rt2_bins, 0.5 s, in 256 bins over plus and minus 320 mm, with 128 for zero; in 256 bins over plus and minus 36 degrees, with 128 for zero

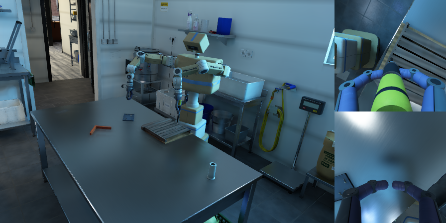R 377 -501 90, 0 -1 -100, -97 -25 0, 6, tips 0 -12 130, 0 11 131. L 448 82 165, -4 12 -99, 98 21 -1, 24, tips 0 22 130, 0 -18 129. Base. Camera 2135 961 894, -80 -47 -37, -53 85 7

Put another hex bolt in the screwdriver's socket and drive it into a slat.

0 128 128 128 128 128 128 244 128 128 128 128 128 128 128 128 128 128 128 128 237 128 128 128 128 128 128 128 128 128
